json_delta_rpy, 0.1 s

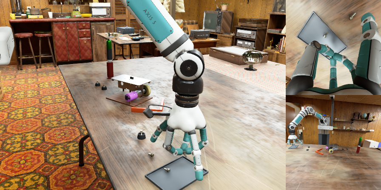R 569 -363 48, 0 0 -100, 99 12 0, 4, tips 0 -11 131, 99 -32 140, 4 5 131, -8 10 132, -100 -33 139. Base. Camera 230 -858 437, 38 86 -35, 92 -40 0

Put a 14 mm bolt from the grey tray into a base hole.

{"arm": {"position": {"x": 0.5, "y": 14.0, "z": 3.4}, "rotation": {"roll": 0.0, "pitch": -0.1, "yaw": 5.6}, "grip": 0.02}}
